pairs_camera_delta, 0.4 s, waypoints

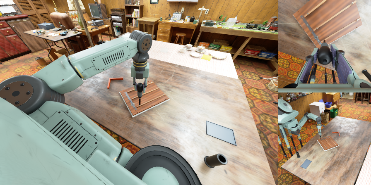R 5 -27 535, 0 68 73, 100 4 -4, 36. Base. Head 28 47. Camera 1337, 0 -68 -73

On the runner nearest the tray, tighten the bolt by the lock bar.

position x=+0 y=+3 z=+3 rotation rx=+0.1 ry=+0.1 rz=+0.0 grip=-36 | base forward=+0 left=+0 turn_left=+0.0 | head pan=+0.1 tilt=+0.0
